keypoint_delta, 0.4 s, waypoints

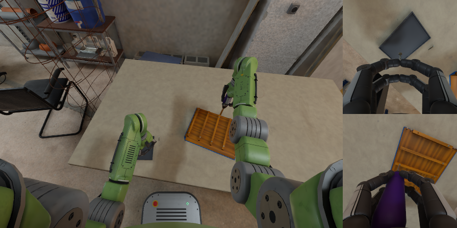R 319 650 513, -1 100 -1, -6 -1 -100, 9, tips 19 -19 145, 18 6 145, -18 6 145, -18 -20 145. L -135 735 272, 2 100 -3, 72 1 70, 0, tips 19 7 130, 18 -7 130, -18 -6 130, -18 6 130. Base. Head 0 56. Camera 1586, 0 83 56, 100 0 0

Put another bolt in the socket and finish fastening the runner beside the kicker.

R388476471501501487499500505t497515493i506474484m506476485r506526488 L561519516461484579447484584t500497498i500504497m500504498r500495497 B500500500
